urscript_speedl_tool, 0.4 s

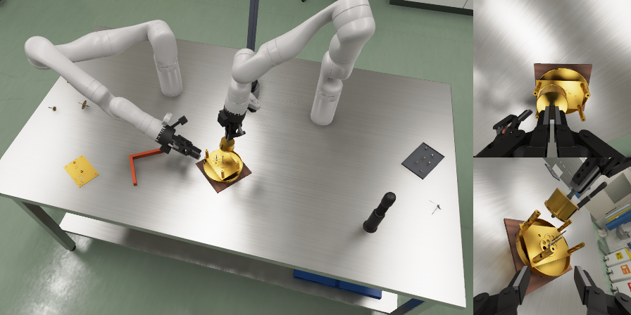R -164 1158 798, 84 45 -30, 7 -64 -76, 60. L -37 1069 814, -17 99 -4, 57 6 -82, 5. Camera 1235, -1 83 56, 100 1 0

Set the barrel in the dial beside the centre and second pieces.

speedl(in_tool([0.000, 0.000, 0.000, 0.00, 0.00, 0.00]), a=5) # right
rq_move(76) # right
speedl(in_tool([0.012, 0.003, 0.082, 0.00, 0.00, 0.01]), a=5) # left
rq_move(255) # left
